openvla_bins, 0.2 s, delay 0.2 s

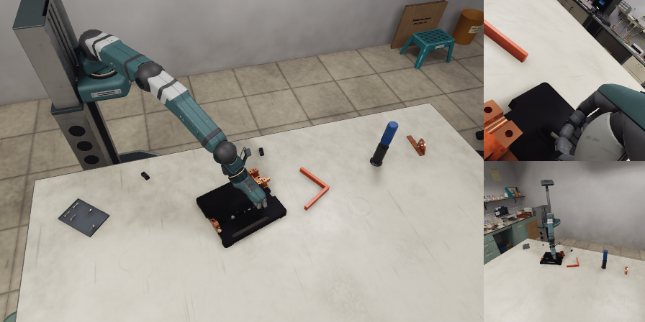R 53 156 1207, 10 63 77, 66 54 -52, 0, tips 18 39 107, 19 53 108, 6 45 63. Base. Camera 1047, 0 -65 -76

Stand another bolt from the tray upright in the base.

129 128 129 131 146 130 0 128 128 128 128 128 128 128 128 128 128 128 128
